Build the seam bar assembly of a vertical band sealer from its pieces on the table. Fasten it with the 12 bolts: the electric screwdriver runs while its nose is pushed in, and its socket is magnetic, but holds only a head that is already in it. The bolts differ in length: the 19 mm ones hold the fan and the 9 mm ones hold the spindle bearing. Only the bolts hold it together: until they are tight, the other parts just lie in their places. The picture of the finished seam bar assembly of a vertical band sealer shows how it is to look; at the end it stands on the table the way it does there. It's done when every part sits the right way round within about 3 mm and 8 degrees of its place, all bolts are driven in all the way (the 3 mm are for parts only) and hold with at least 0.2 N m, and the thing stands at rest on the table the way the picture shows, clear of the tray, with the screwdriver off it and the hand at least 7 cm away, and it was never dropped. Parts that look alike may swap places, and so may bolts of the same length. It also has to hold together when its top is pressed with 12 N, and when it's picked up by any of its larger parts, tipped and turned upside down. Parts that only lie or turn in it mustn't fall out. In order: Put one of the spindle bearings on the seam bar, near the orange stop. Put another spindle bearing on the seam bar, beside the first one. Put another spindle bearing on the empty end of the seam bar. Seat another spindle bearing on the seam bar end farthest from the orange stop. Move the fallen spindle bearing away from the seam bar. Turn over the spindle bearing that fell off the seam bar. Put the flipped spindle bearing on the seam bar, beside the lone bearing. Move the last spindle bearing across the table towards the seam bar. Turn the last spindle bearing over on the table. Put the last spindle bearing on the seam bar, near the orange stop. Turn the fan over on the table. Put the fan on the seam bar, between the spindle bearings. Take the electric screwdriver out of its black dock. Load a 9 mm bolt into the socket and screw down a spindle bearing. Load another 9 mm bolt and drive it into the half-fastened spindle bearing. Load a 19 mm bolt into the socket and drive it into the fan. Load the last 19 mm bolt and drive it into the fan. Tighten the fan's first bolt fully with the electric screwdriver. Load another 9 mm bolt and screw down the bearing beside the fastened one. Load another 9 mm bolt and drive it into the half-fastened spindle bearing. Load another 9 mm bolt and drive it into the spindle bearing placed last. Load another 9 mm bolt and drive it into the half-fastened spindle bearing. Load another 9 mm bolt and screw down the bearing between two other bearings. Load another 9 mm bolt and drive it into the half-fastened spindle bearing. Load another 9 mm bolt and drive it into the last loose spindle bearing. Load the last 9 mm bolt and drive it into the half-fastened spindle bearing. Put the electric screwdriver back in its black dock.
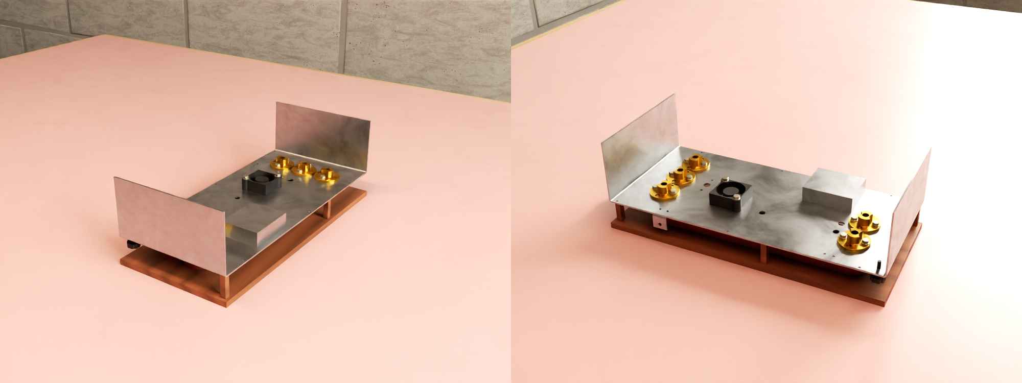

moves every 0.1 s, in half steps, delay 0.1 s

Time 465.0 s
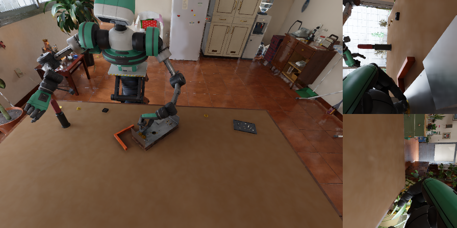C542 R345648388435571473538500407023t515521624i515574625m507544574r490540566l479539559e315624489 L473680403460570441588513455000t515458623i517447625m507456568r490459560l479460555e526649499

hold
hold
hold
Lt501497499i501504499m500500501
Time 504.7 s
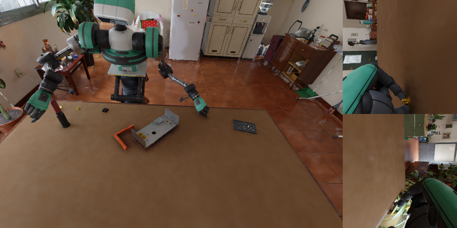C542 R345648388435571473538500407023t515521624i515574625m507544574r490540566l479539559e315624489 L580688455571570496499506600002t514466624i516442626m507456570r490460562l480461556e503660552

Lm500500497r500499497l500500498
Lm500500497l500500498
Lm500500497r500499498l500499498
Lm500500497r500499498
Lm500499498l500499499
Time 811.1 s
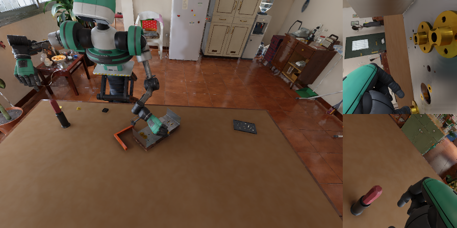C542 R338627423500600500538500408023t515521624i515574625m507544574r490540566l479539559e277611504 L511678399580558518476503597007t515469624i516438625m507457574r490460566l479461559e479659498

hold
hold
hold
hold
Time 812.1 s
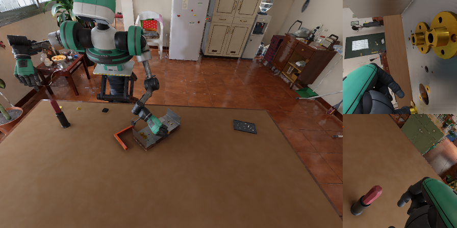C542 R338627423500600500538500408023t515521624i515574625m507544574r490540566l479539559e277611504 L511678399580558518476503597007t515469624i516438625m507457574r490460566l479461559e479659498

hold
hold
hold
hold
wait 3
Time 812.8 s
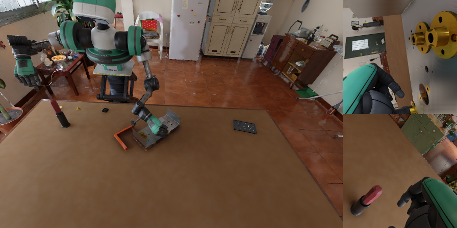C542 R338627423500600500538500408023t515521624i515574625m507544574r490540566l479539559e277611504 L511678399580558518476503597007t515469624i516438625m507457574r490460566l479461559e479659498

hold
hold
hold
hold
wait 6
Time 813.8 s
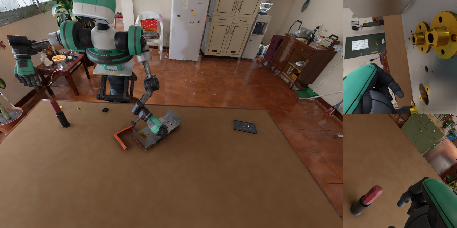C542 R338627423500600500538500408023t515521624i515574625m507544574r490540566l479539559e277611504 L511678399580558518476503597007t515469624i515438625m507457574r490460566l479461559e479659498

hold
hold
hold
hold
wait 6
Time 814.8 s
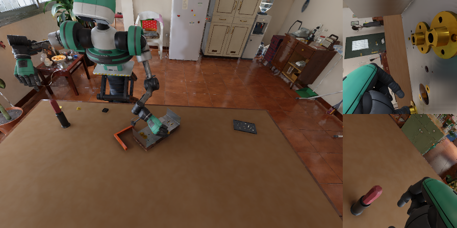C542 R338627423500600500538500408023t515521624i515574625m507544574r490540566l479539559e277611504 L511678399580558518476503597007t515469624i516438625m507457574r490460566l479461559e479659498

hold
hold
hold
hold
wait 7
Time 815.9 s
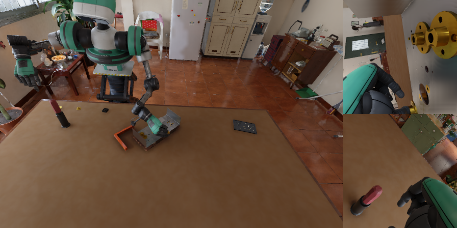C542 R338627423500600500538500408023t515521624i515574625m507544574r490540566l479539559e277611504 L511678399580558518476503597007t515468624i516438625m507457574r490460566l479461559e479659498

hold
hold
hold
hold
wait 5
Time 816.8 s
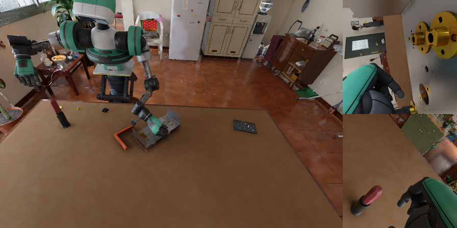C542 R338627423500600500538500408023t515521624i515574625m507544574r490540566l479539559e277611504 L511678399580558518476503597007t515468624i516438625m507457574r490460566l479461559e479659498

hold
hold
hold
hold
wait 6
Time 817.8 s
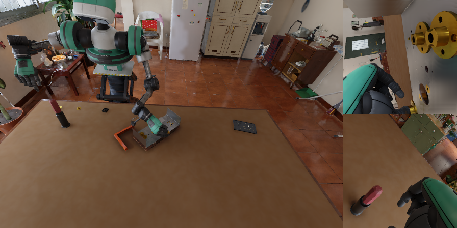C542 R338627423500600500538500408023t515521624i515574625m507544574r490540566l479539559e277611504 L511678399580558518476503597007t515469624i515438625m507457574r490460566l479461559e479659498

hold
hold
hold
hold
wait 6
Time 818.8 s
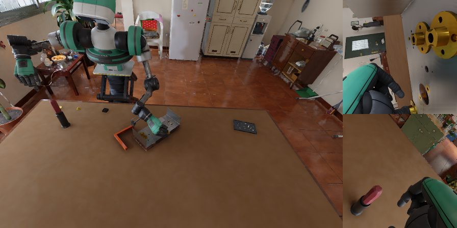C542 R338627423500600500538500408023t515521624i515574625m507544574r490540566l479539559e277611504 L511678399580558518476503597007t515469624i515438625m507457574r490460566l479461559e479659498

hold
hold
hold
hold
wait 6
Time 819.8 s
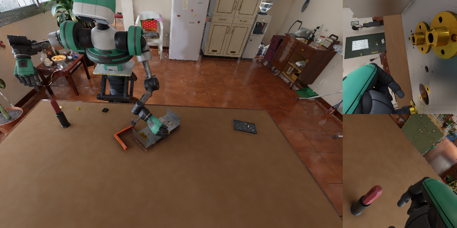C542 R338627423500600500538500408023t515521624i515574625m507544574r490540566l479539559e277611504 L511678399580558518476503597007t515469624i516438625m507457574r490460566l479461559e479659498

hold
hold
hold
hold
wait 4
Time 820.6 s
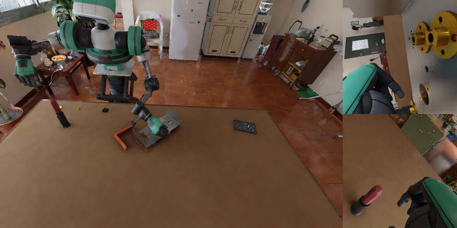C542 R338627423500600500538500408023t515521624i515574625m507544574r490540566l479539559e277611504 L511678399580558518476503597007t515469624i516438625m507457574r490460566l479461559e479659498

hold
hold
hold
hold
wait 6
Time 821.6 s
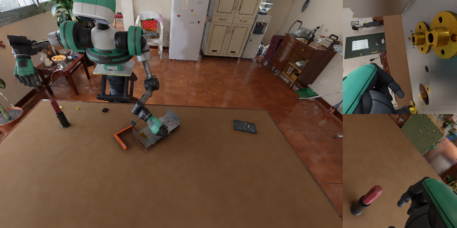C542 R338627423500600500538500408023t515521624i515574625m507544574r490540566l479539559e277611504 L511678399580558518476503597007t515469624i515438625m507457574r490460566l479461559e479659498

hold
hold
hold
hold
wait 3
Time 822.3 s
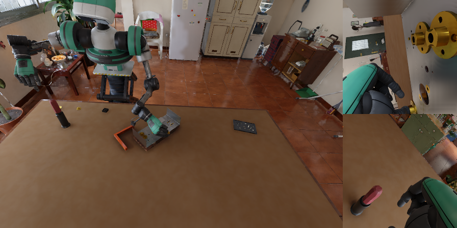C542 R338627423500600500538500408023t515521624i515574625m507544574r490540566l479539559e277611504 L511678399580558518476503597007t515469624i516438625m507457574r490460566l479461559e479659498

hold
hold
hold
hold
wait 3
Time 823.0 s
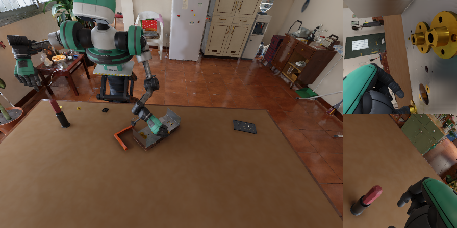C542 R338627423500600500538500408023t515521624i515574625m507544574r490540566l479539559e277611504 L511678399580558518476503597007t515469624i515438625m507457574r490460566l479461559e479659498

hold
hold
hold
hold
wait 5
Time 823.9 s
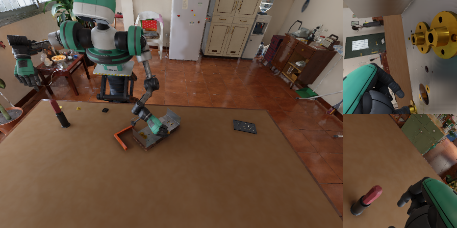C542 R338627423500600500538500408023t515521624i515574625m507544574r490540566l479539559e277611504 L511678399580558518476503597007t515469624i515438625m507457574r490460566l479461559e479659498

hold
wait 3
L499502502
hold
L499502504
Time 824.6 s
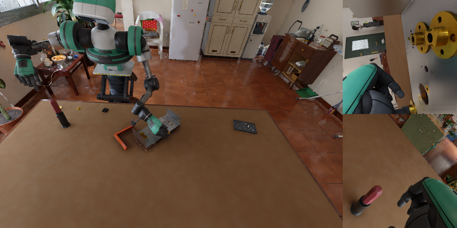C542 R338627423500600500538500408023t515521624i515574625m507544574r490540566l479539559e277611504 L511678400580557518476503597007t514468624i516438625m507457574r490460566l479461559e479659498

L499502504
L498502506
L497500505
L496498507
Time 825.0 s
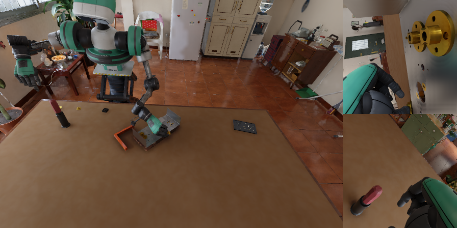C542 R338627423500600500538500408023t515521624i515574625m507544574r490540566l479539559e277611504 L511679400580558518476503597006t514468624i516438625m507457574r490460566l479461559e479660498

L496498509
L495500511
L495500511
L494498508
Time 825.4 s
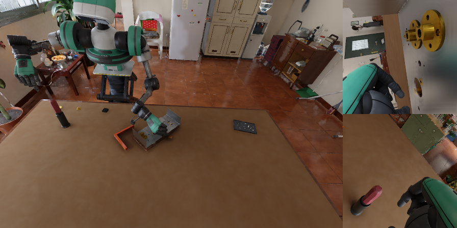C542 R338627423500600500538500408023t515521624i515574625m507544574r490540566l479539559e277611504 L510679402580558518476504597007t515468624i515438625m507457574r490460566l479461559e479660500

L496500507
hold
L499500502
hold
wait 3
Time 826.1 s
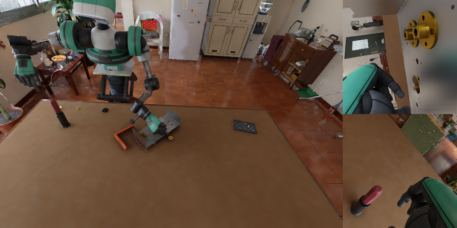C542 R338627423500600500538500408023t515521624i515574625m507544574r490540566l479539559e277611504 L509679403580558518476503597007t515468624i515438625m507457574r490460566l479461559e479661501

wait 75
L500498500501500503500t500502500i499498500
L500480500500500507500t500503500i499497500
L500458500497500515500i500498500
L491442499497500522500t500506500i500495500
L478436497497500527500t500502500i500498500
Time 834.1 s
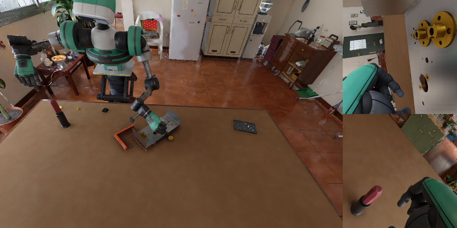C542 R338627423500600500538500408023t515521624i515574625m507544574r490540566l479539559e277611504 L509675403577562518475503597010t515471624i515435625m507457574r490460566l479461559e479660500

L470436495497500527500t500506500i500494500
L468438493497500527500t501506500i500494500
L479458496499500519500
L491480499
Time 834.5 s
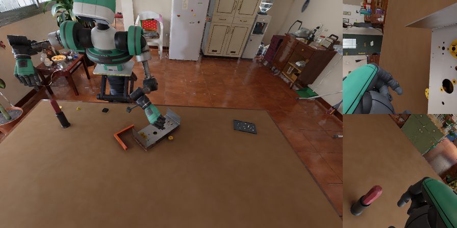C542 R338627423500600500538500408023t515521624i515574625m507544574r490540566l479539559e277611504 L503663402564575516476501597020t515477624i515429625m507457574r490460566l479461559e476659495

Lt500501500
hold
L500500500
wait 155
L497496501500502500500t500496500i500504500
L488482504501506498500t500491500i500509500
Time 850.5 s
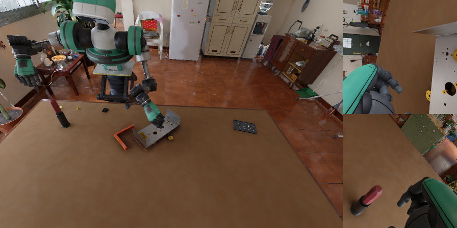C542 R338627423500600500538500408023t515521624i515574625m507544574r490540566l479539559e277611504 L502661402561577516475499597023t515480624i515427625m507457574r490460566l479461559e476659493

L475474509505512496500t500498500i500502500
L454480515509524494500t501488497i502512497m500500498r500500498l500500499
L438494521513532492500t502476493i504524492m500500497r500500497l500500497
L432502527513536492500t503466486i505532485m500500497r500500497l501500497
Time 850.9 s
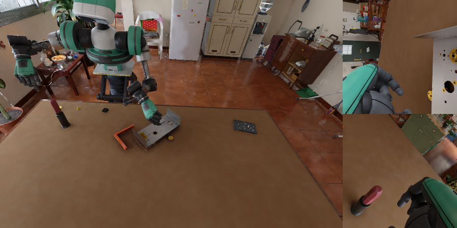C542 R338627423500600500538500408023t515521624i515574625m507544574r490540566l479539559e277611504 L497657403565575513484497599012t516472624i516434625m507457573r490460566l479461559e476659494

L432502527513536492500t503475489i504523489m500500497r500500497l501499497
L432506527513536492500t502481492i502517492m500500497r500500497l501499498e511506524
L432506527513536492500t502484493i502515493m500500497r500500497l500500498
L432506527513536494500t500511504i498489504m499500500r500500499l500500499
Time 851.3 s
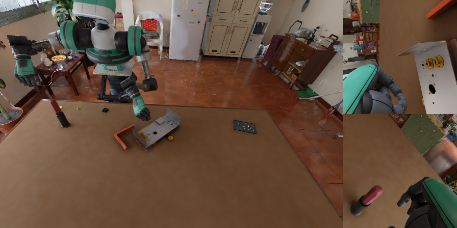C542 R338627423500600500538500408023t515521624i515574625m507544574r490540566l479539559e277611504 L484658408571570502509489599000t515458620i518449621m507456569r490460562l479460555e476661499

L431506528514538497500m500500506r500500505l500501505
L430504530514538500500m500500506
L429504532514538500500m500500502
L429504532513536502500m500500501
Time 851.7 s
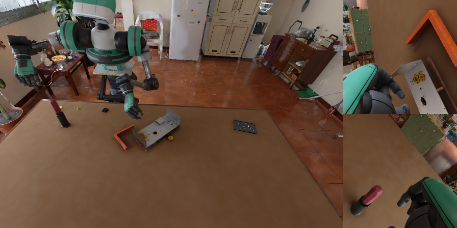C542 R338627423500600500538500408023t515521624i515574625m507544574r490540566l479539559e277611504 L469659413572568489534479592005t515467624i516439625m506457573r490460565l479461559e477662503

L427504531513536502500
L428504529512538503500
L431504528512538503500
L431504531510538507500
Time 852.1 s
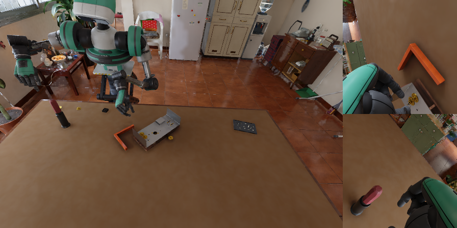C542 R338627423500600500538500408023t515521624i515574625m507544574r490540566l479539559e277611504 L454660419567570476556472578006t516469624i516438625m506457574r490460566l479461560e476663505

L429504532509538508500
L430508530509538508500
L430510530511536509500
L433510528509536511500
